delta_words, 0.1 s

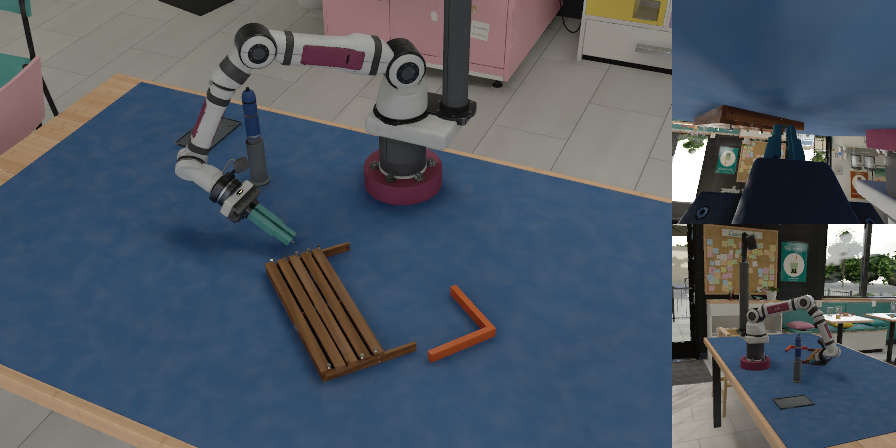R -159 1098 1377, 77 48 -41, 47 0 88, 6. Camera 1130, -3 61 79, 100 6 0

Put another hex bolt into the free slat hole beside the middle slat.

R right 6 up 19 near 16 tipaway 1 ccw 2 tipleft 3 close 6
